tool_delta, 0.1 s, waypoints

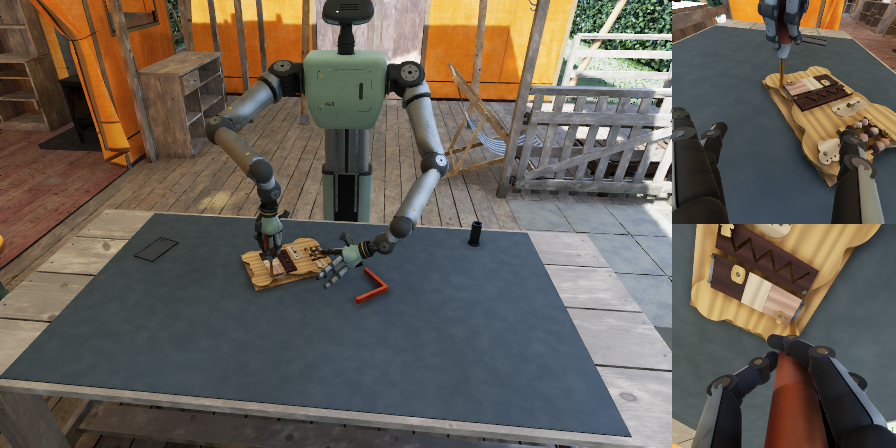R -242 851 1234, -10 99 -2, 81 7 -58, 26, tips 0 -13 143, 23 -9 143, 0 30 148, -23 -2 145. L -48 902 1224, -90 42 7, 8 0 100, 126, tips 0 76 145, 23 -102 130, 0 -74 147, -23 -102 129. Base. Camera 987, 0 52 86, 100 0 0

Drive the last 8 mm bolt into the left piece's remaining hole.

R501498506498504500485t500501500i500508504m500483497r500505502 L499499500501500500500t500500500i500499498 B500501500
